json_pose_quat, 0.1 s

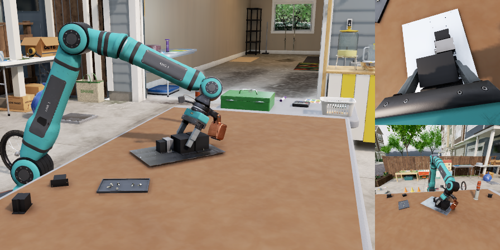R 725 20 46, -39 -39 -83, -70 72 -1, 85. Camera 1116 -1372 475, -25 94 -25, 97 26 0
{"arm": {"position": [0.725, 0.020, 0.046], "rotation": [0.265, 0.359, -0.888, 0.111], "gripper": 0.085}}

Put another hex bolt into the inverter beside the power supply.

{"arm": {"position": [0.734, 0.029, 0.064]}}
